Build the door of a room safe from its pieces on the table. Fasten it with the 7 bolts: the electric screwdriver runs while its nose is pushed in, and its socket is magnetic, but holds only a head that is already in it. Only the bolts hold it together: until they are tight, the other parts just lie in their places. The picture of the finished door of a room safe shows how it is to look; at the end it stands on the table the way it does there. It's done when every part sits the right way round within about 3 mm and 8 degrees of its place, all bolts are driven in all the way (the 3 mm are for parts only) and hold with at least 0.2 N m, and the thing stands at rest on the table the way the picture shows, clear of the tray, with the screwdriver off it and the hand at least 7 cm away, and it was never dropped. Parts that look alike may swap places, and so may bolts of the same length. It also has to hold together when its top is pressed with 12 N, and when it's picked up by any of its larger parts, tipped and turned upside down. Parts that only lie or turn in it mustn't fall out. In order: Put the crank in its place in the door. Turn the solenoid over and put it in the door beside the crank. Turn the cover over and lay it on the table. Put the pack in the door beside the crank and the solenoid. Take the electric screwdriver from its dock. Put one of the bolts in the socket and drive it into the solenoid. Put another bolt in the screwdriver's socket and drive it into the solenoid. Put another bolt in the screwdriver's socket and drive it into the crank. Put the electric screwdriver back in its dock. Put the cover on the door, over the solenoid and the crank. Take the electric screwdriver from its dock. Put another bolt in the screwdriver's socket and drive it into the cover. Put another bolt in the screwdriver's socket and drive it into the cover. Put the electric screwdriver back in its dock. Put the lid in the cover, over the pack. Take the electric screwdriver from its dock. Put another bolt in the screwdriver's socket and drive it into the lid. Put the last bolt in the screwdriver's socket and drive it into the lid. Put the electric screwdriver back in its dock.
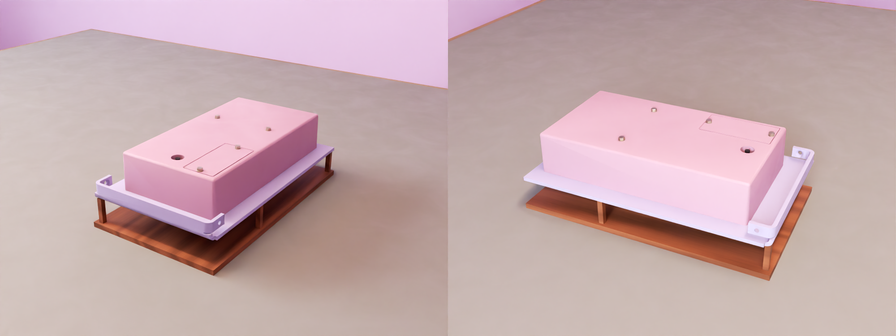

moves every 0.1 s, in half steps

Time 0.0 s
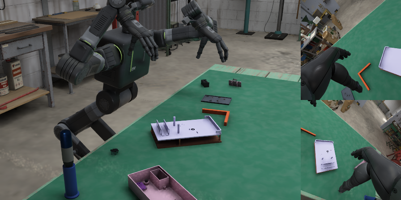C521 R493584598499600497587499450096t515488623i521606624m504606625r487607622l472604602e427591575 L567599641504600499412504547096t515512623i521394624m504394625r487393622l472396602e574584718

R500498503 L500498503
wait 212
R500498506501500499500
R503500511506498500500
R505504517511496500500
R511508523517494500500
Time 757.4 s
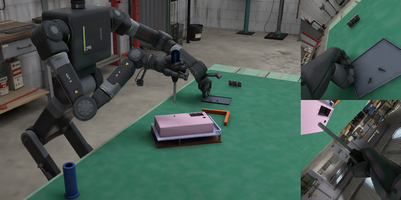C521 R531607593552504415584517552000t516549622i523558624m506552624r490538575l478536573e434635584 L575674716504599512460513409004t518467606i518439608m507457574r490460566l479461559e515603746

hold
hold
hold
Li499500501
hold
L497500500
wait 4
L497498500i499499501
hold
hold
L497500500
hold
hold
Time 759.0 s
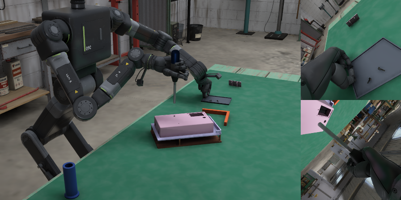C521 R531607593552503415584517552000t516549622i523558624m506552624r490538575l478536573e434635584 L575674716505599512460513409004t518467606i518439608m507457574r490460566l479461559e515604746

Le489522500
Lt500498500i500502500
Lt500495500i501505500
L497498500
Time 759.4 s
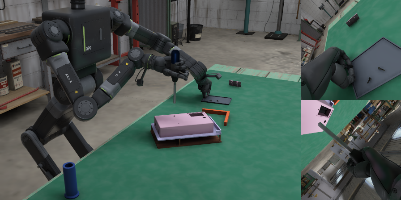C521 R531607593552503415584517552000t516549622i523558624m506552624r490538575l478536573e434636584 L575675716505599512459512409000t518464606i518442608m507457574r490460566l479461559e514606746

Li501505500
Li500505500
Lt500499500i500505500
Lt500498500
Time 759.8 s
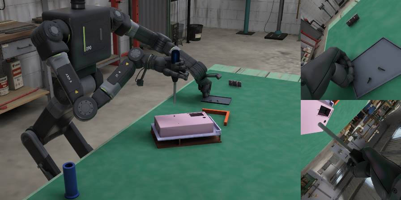C521 R531607593552503415584517552000t516549622i523558624m506552624r490538575l478536573e434636584 L575675716505599512460512409000t518462606i519448608m507457574r490460566l479461559e513606746

L497498500t500497500
Lt500496500
L497500500t500499499i500502499
Lt501498497i501504497m500500498r500499498l500500498
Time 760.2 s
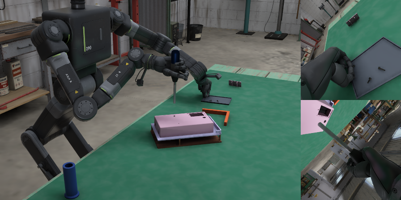C521 R531607593552503415584517552000t516549622i523558624m506552624r490538575l478536573e434636584 L575675716505599512460512409000t517461607i519448608m507457574r490460566l479461559e513606746

L499500499m500500497r500500497
Lt501497498i501504498m500500497l500500497
L499500499m500500497r500500497
Lt500496499m500500497r500500497l500500498
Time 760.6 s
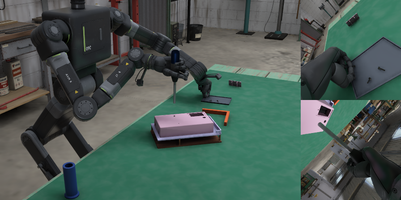C521 R531607593552503415584517552000t516549622i523558624m506552624r490538575l478536573e434636584 L575675716505599512460513409000t518462606i519449608m507457571r490460563l479461557e513607746

Lm500500497l500499498
Lm500500497r500499498l500499498
L497498500
Lm500499498r500499498
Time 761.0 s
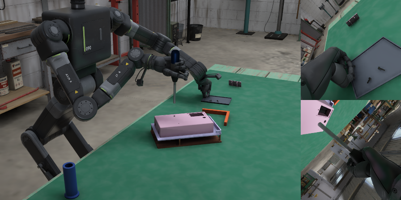C521 R531607593552503415584517552000t516549622i523558624m506552624r490538575l478536573e434636584 L575675716505599512460513409000t518461606i520449608m507457567r490459560l479460554e513607746

L497500497l500500499
L497500491499500501500
L496500487496500501500
L496500484494500503500
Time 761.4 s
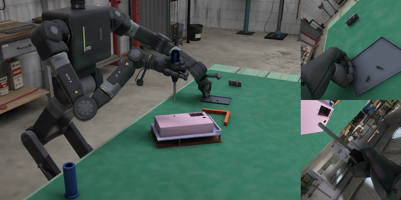C521 R531607593552503415584517552000t516549622i523558624m506552624r490538575l478536573e434636584 L575675715504599510460511409000t518461606i520449608m507456566r490459559l478460553e514607746

L493500484494500503500
L495498483494500503500
L493500484494500503500
L496500484494500503500
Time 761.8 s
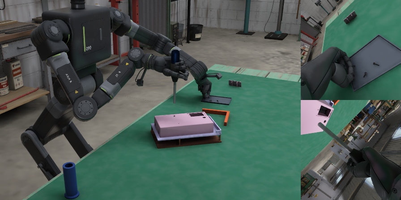C521 R531607593552503415584517552000t516549622i523558624m506552624r490538575l478536573e434636584 L574675712502600506460507409000t518461606i520449608m507456566r490459559l478460553e514607745

L495500486494502503500
L496500487
L496500493499500501500
L497500494
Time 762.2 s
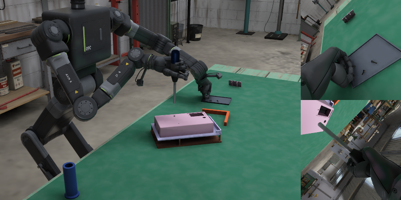C521 R531607593552503415584517552000t516549622i523558624m506552624r490538575l478536573e434636584 L574675710501600504459505409000t517461606i520449608m507456566r490459559l478460553e514607745

hold
hold
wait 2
Lt500498499i500502499
L496498498t500501500i500499500
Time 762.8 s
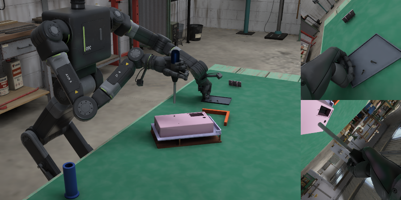C521 R531607593552503415584517552000t516549622i523558624m506552624r490538575l478536573e434636584 L574675710501600504459504409000t517461606i519449608m507456566r490459559l478460553e514607744

hold
Lt500502500i500498500
Lt500503500i500497501
Lt500504500i499495501
